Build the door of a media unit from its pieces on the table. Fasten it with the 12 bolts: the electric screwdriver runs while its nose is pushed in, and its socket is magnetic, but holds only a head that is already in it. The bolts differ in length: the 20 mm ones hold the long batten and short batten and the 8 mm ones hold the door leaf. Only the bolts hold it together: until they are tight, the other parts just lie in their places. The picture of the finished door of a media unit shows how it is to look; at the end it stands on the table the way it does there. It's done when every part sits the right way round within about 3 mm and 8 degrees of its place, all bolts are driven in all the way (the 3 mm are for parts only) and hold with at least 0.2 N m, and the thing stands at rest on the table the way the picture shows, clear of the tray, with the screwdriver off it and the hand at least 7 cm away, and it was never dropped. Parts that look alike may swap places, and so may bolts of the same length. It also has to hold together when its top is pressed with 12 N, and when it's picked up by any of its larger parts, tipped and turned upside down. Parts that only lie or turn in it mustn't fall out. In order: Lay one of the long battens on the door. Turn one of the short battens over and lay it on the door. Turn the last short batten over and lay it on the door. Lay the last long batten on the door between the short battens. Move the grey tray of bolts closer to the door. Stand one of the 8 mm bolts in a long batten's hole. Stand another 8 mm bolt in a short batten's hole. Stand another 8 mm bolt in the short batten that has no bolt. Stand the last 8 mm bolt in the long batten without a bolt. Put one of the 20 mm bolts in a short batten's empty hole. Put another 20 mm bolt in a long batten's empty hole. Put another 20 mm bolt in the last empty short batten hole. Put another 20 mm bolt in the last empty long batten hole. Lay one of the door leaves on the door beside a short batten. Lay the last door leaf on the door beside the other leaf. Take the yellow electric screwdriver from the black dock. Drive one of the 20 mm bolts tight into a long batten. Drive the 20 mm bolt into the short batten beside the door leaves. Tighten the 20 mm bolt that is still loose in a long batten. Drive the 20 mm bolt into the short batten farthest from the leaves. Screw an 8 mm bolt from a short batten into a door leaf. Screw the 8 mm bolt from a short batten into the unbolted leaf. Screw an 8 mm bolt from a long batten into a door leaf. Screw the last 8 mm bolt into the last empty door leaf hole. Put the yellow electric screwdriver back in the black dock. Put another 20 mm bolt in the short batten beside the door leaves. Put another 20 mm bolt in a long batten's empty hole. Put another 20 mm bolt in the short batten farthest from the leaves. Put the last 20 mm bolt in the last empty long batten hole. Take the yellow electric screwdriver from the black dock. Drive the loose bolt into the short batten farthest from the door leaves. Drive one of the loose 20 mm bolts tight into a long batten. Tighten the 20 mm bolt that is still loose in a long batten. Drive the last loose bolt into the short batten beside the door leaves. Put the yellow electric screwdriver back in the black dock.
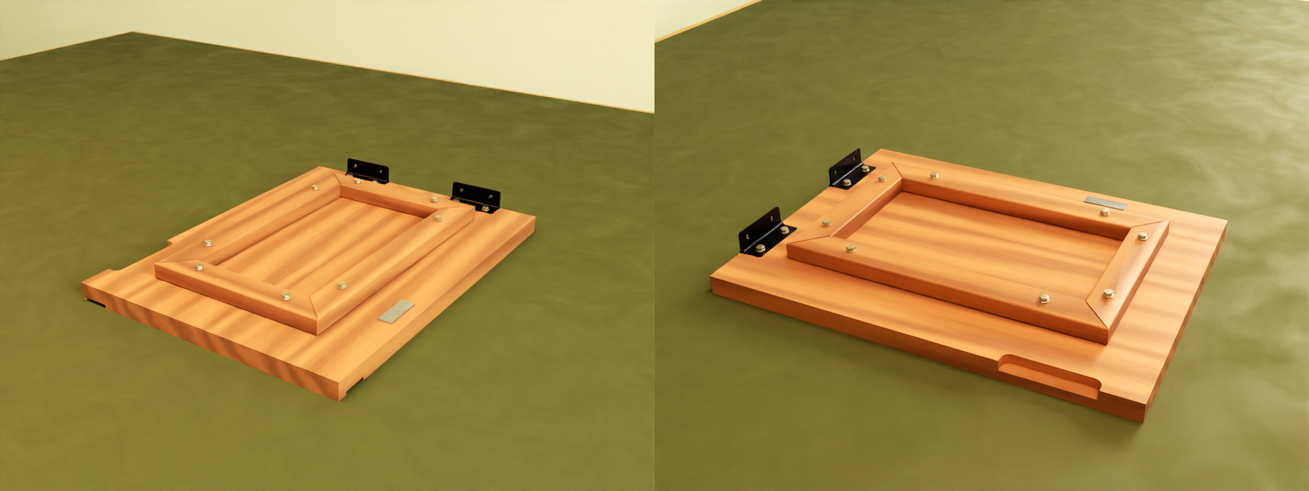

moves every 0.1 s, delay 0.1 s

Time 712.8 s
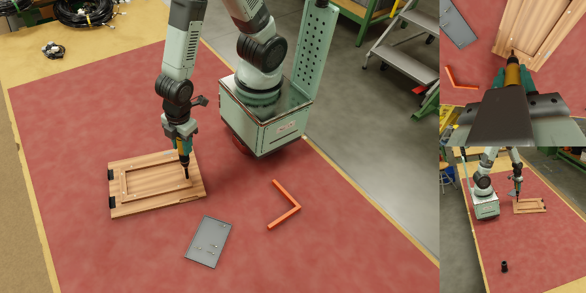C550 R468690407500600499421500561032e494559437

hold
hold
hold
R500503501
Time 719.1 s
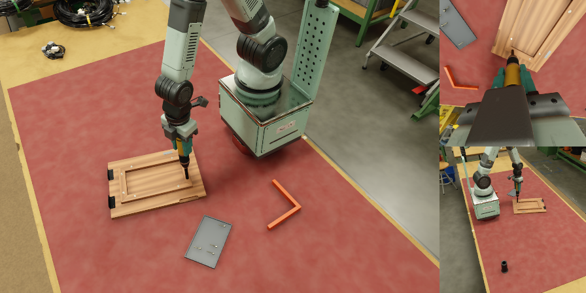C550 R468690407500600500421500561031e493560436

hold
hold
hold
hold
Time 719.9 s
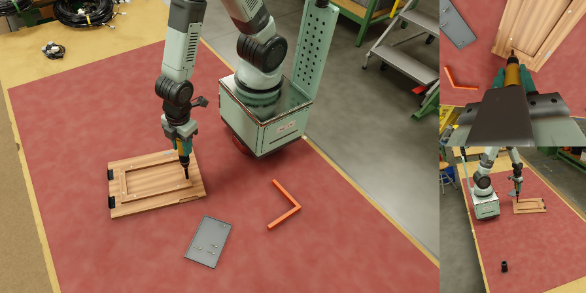C550 R468690407500600500421500561032e493560436

hold
hold
hold
hold
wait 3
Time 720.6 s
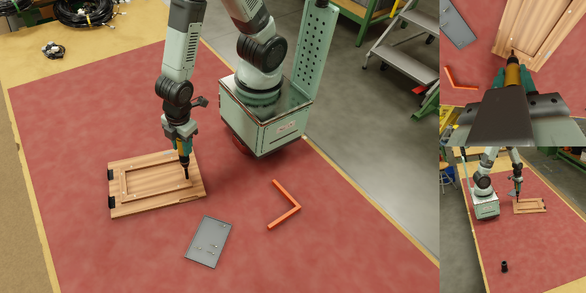C550 R468690407500600500421500561032e493560436

hold
hold
hold
hold
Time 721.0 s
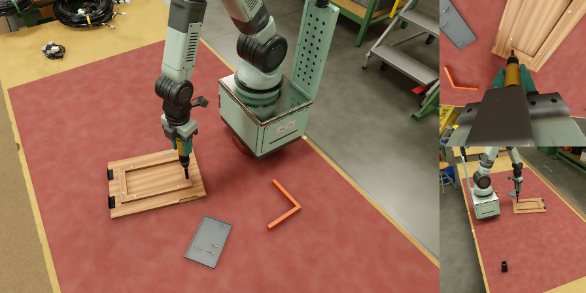C550 R468690407500600500421500561032e493560436

hold
hold
hold
hold
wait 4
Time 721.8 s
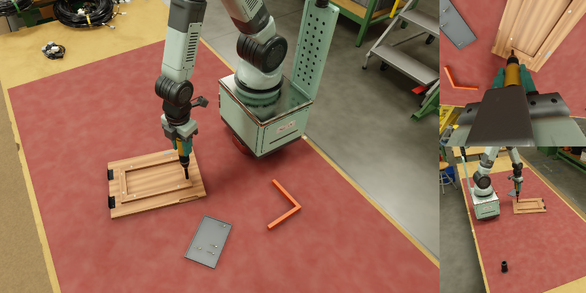C550 R468690407500600500421500561032e493560436

hold
hold
hold
hold
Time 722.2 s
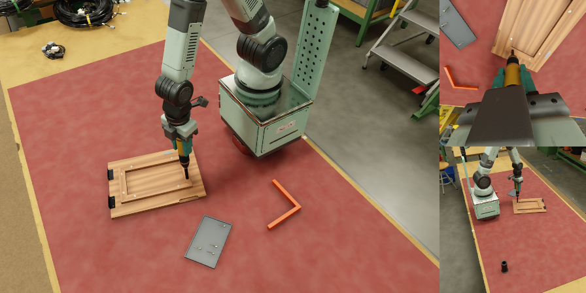C550 R468690407500600500421500561032e493560436

hold
hold
hold
hold
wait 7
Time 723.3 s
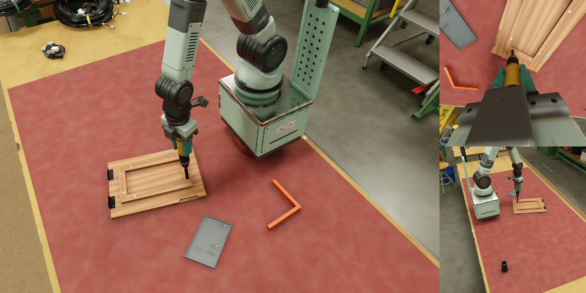C550 R468690407500600500421500561032e493560436

hold
hold
hold
hold
hold
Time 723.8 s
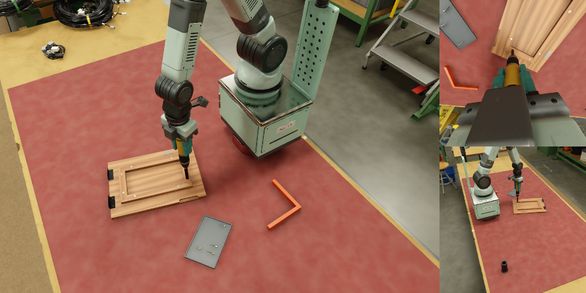C550 R468690407500600500421500561032e493560436

hold
hold
hold
R501504500
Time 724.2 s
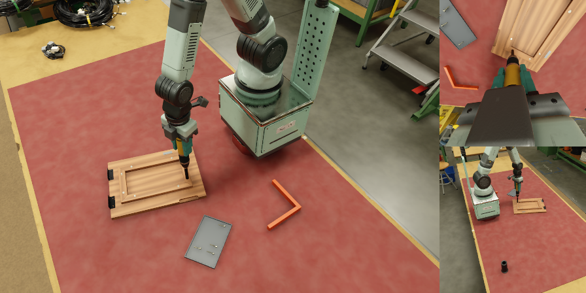C550 R468690407500600500421500561031e493560436

R501503500
hold
hold
hold
hold
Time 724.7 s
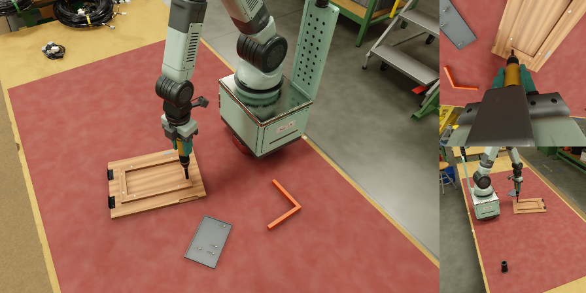C550 R468690407499600500421500561032e494560436

hold
hold
hold
hold
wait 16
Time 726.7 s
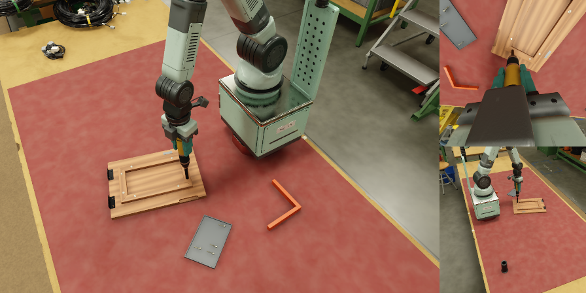C550 R468690407499600500421500561032e494560436

hold
hold
hold
hold
hold
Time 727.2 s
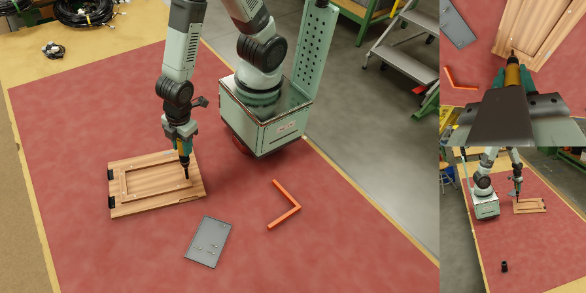C550 R468690407499600500421500561032e494560436

hold
hold
R500501500
R500497500500498500500
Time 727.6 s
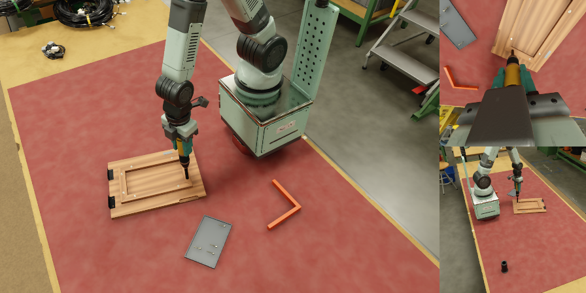C550 R468690407499600500421500561032e494560436

R500491500500495500500
R500486500500498500500
R499481502500502500500
R497487513
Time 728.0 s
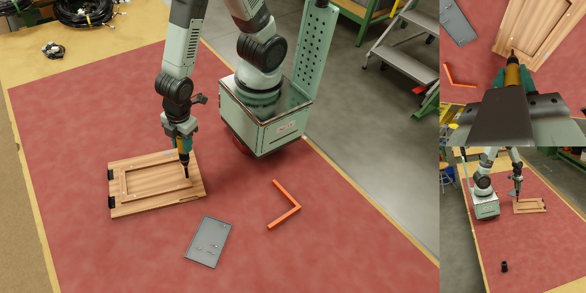C550 R468686408500600500419500559032e497557440

R495495525499502500500
R492500536
R491501539500501500500
R493505528
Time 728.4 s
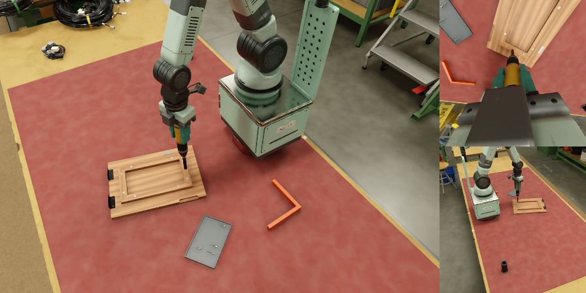C550 R465685419499600499421500561032e497555447

R497508513
R499506504
hold
R500499500500501501500
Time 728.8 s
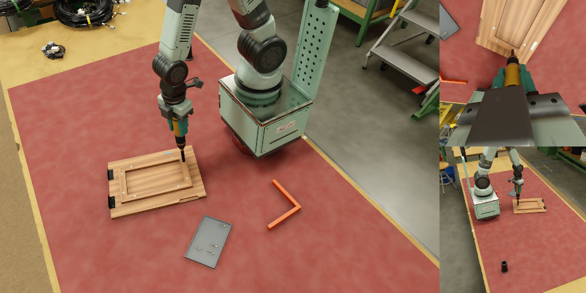C550 R464687424499600499421500561032e494556448

hold
R500499500500500500500
hold
hold
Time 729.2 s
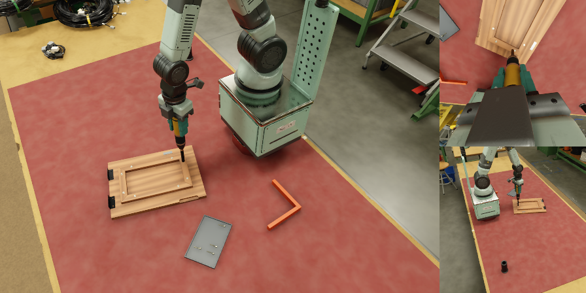C550 R464687424499600499421500562032e495556447

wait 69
R498500504
R496501508
R497501507
R499501503
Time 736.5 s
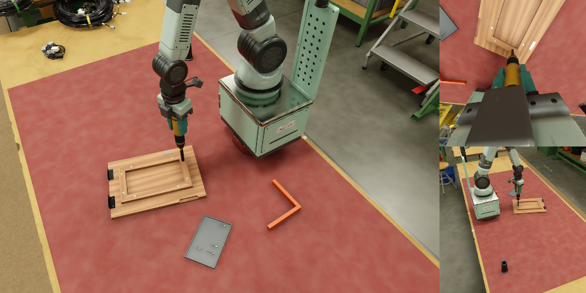C550 R463688426499600499421500562032e494556448

hold
R500500500
R500500500
R500501500
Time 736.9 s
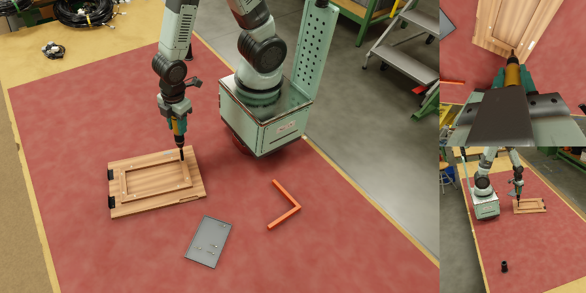C550 R463688427499600499421500561032e493557448

R500501500
R500501500
R500501500
hold
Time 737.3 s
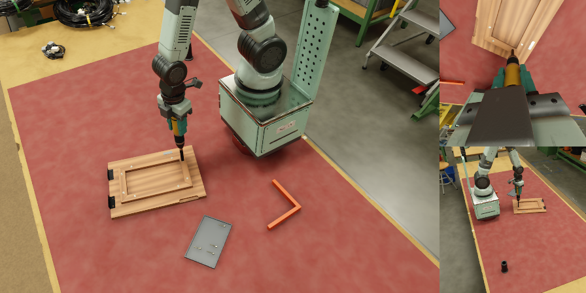C550 R463689427499600499421500561032e493557448

R500501500
hold
hold
hold
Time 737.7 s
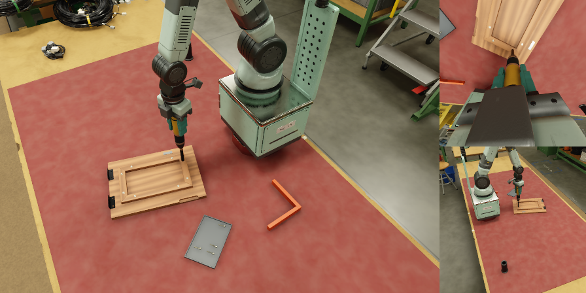C550 R463689427499600499421500562032e492557448

hold
hold
hold
hold
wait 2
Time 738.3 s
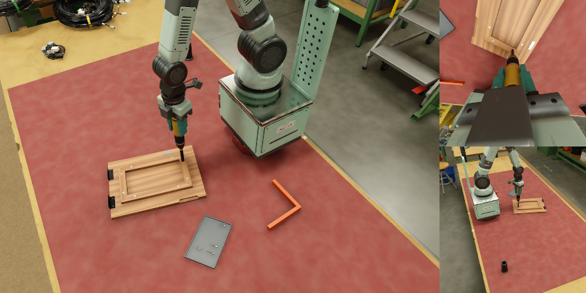C550 R463689427499600499421500561032e492557448

hold
hold
hold
hold
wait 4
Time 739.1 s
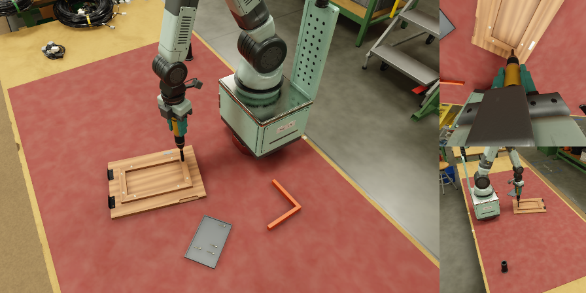C550 R463689427499600499421500561032e492557448

hold
hold
hold
hold
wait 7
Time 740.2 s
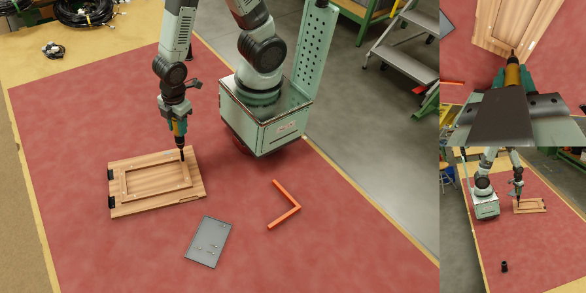C550 R463689427499600499421500561032e492557448

hold
hold
hold
hold
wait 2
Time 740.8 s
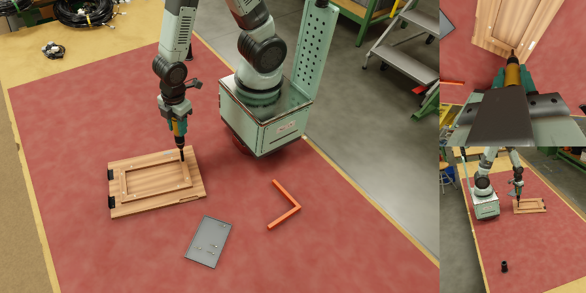C550 R463689427499600499421500561032e492557448

hold
hold
hold
hold
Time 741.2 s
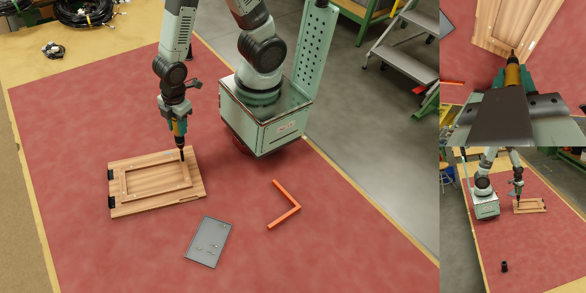C550 R463689427499600499421500561032e492557448

hold
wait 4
R500498500
R500493500
R500486500
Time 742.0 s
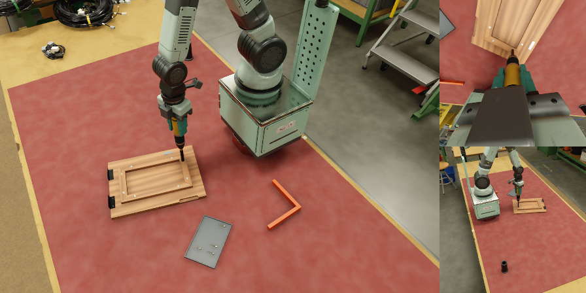C550 R463689427499600499421500561032e493557448

R500480500
R500478500
R494482495
R485488488
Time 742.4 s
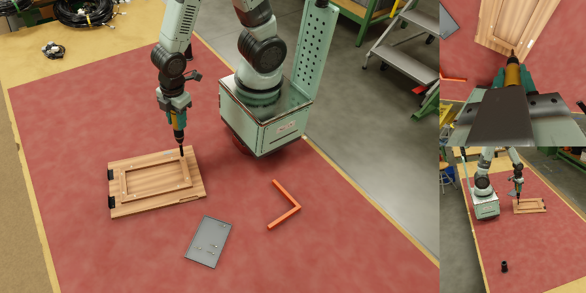C550 R462681426499600499421500562032e500553452

R474491480
R464490474
R459491469
R457493466
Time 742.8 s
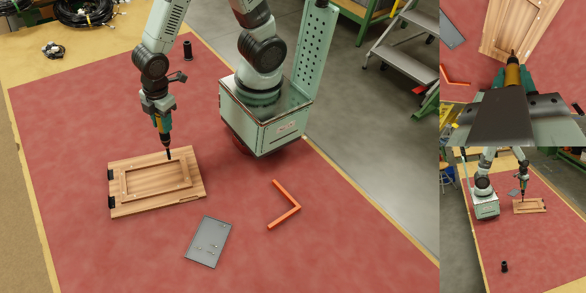C550 R449677416499600499421500562032e493557447

R457496466
R456498467
R456502468
R456506467
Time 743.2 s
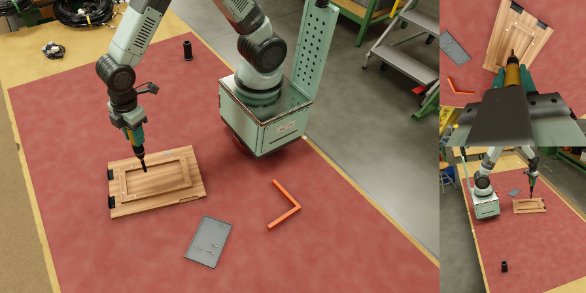C550 R433676404499600499421500562032e484563442

R456508466
R460509468
R465509471
R472510476
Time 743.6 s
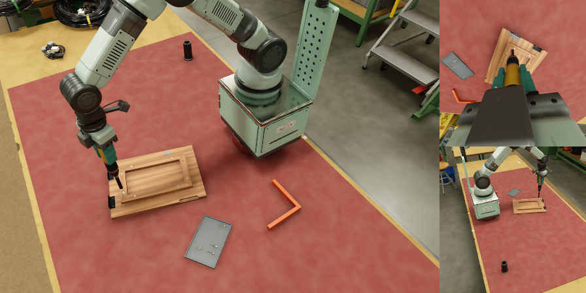C550 R414680388499600499421500562032e469579431

R481511485
R489513492
R496514497
R500514500
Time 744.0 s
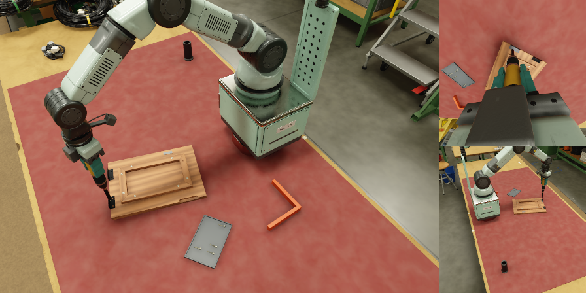C550 R408686384499600499421500562032e465586427

R501510501
hold
hold
R500499500
hold
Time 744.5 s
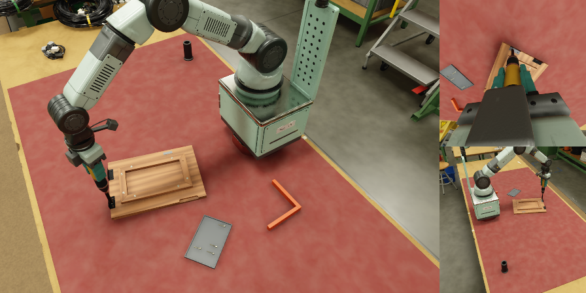C550 R409689384499600499421500562032e464587427

hold
hold
hold
hold
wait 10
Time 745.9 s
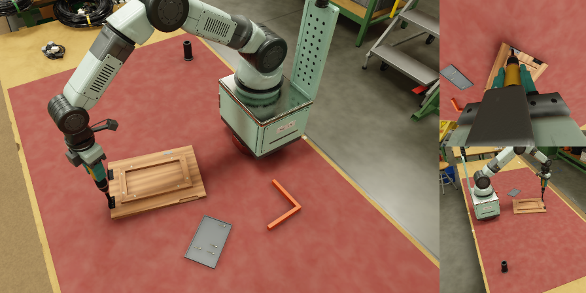C550 R409689384499600499421500562032e464587427

hold
hold
hold
hold
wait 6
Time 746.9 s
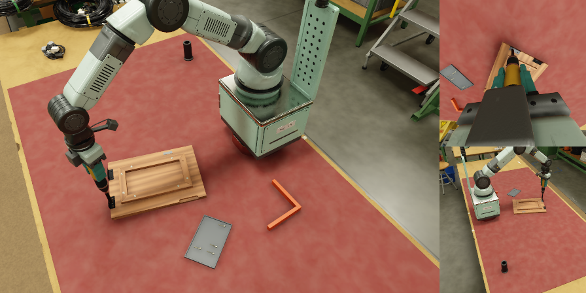C550 R409689384499600499421500562032e464587427

hold
hold
hold
hold
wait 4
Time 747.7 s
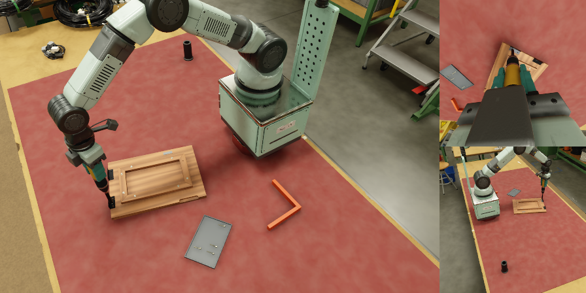C550 R409689384499600499421500562032e464587427

hold
hold
hold
hold
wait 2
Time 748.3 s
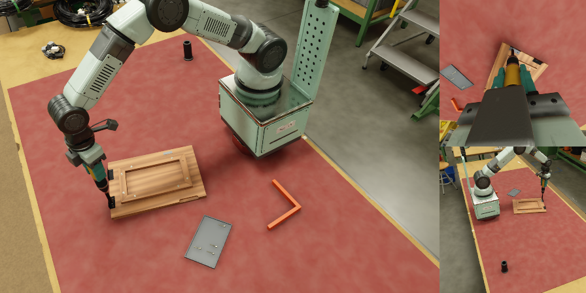C550 R409689384499600499421500562032e464587427

hold
hold
hold
hold
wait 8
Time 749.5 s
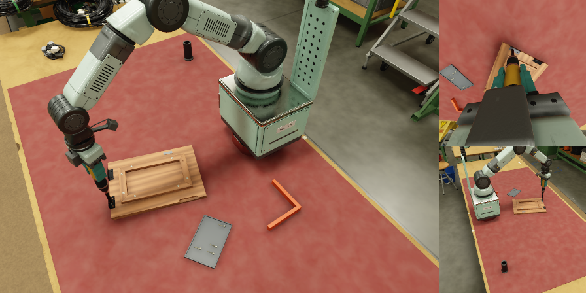C550 R409689384499600499421500562032e464587427

hold
hold
hold
hold
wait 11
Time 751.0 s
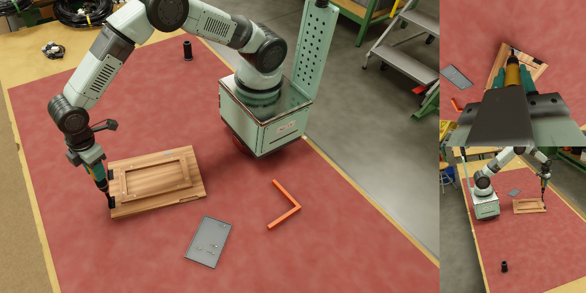C550 R409689384499600499421500562032e464587427

hold
hold
hold
hold
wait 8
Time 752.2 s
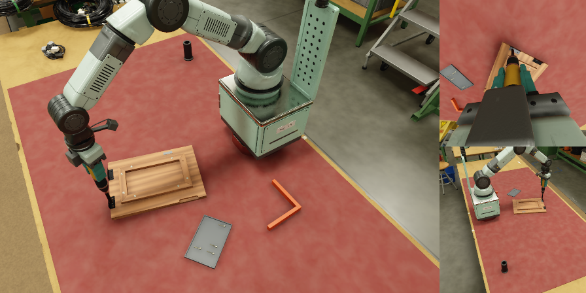C550 R409689384499600499421500562032e464587427

hold
hold
hold
hold
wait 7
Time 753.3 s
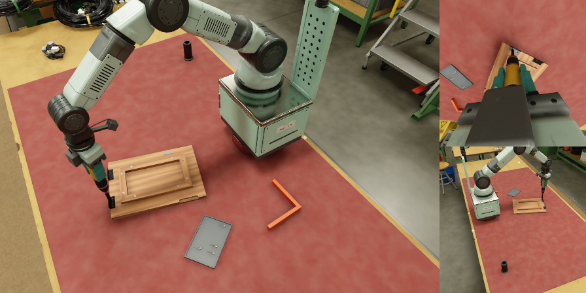C550 R409689384499600499421500562032e464587427

hold
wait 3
R501499499
R502500498
hold
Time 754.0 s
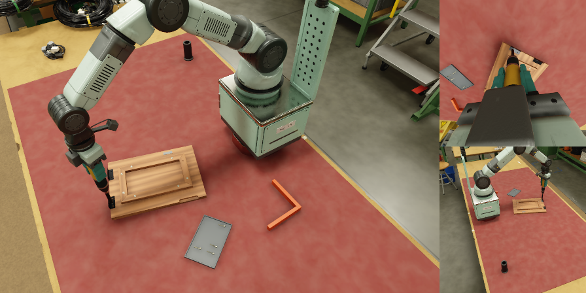C550 R409689384499600499421500562032e464587426

R501501500
hold
R500501500
hold
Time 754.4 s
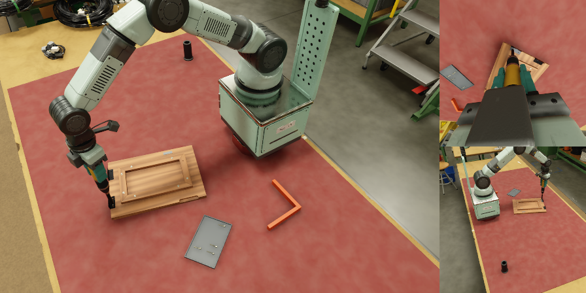C550 R409690384499600499421500562032e464587426

R500500500
R500500500
R500501500
hold
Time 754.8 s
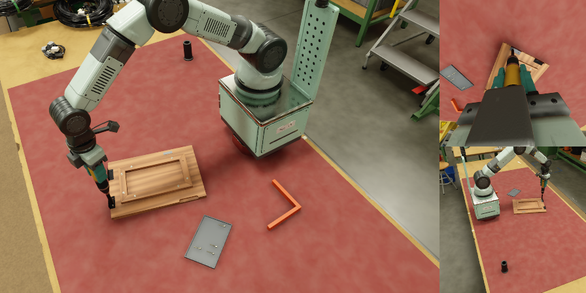C550 R409690384499600499421500562032e464587426

R500500500
R500500500
R500501500
hold
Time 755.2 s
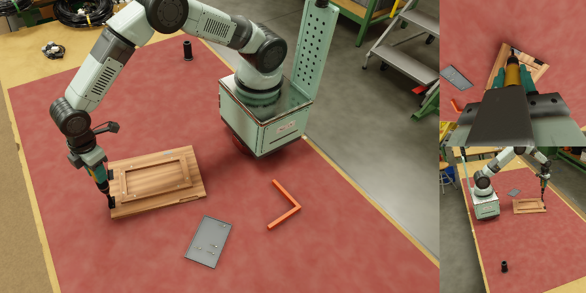C550 R409691384499600499421500562032e464588426

R500501500
hold
R500500500
hold
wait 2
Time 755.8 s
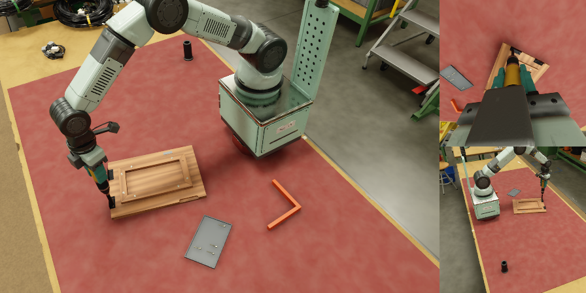C550 R409691384499600499421500562032e464588426

hold
hold
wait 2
R500500499
hold
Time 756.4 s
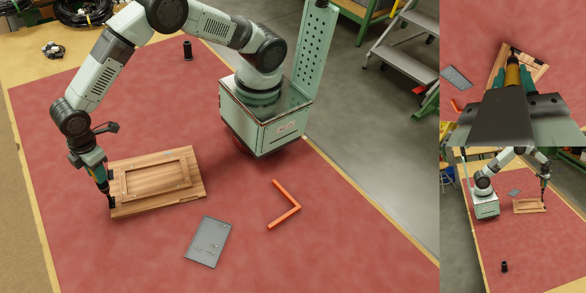C550 R409691384499600499421500562032e464588426

R501500498
hold
hold
R500499500
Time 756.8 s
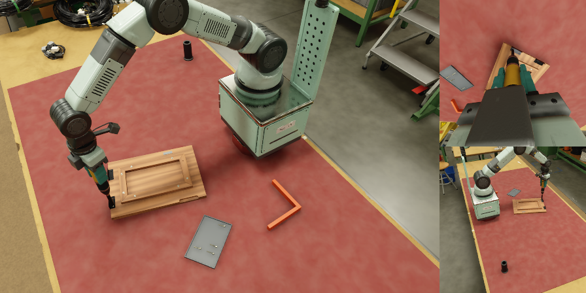C550 R410691383499600499421500562032e464588426

R500498499
hold
hold
hold
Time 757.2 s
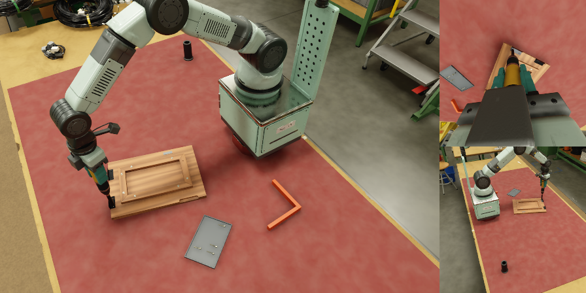C550 R410691383499600500421499562032e464588425

hold
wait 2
R501500500
R502500502
R503501502
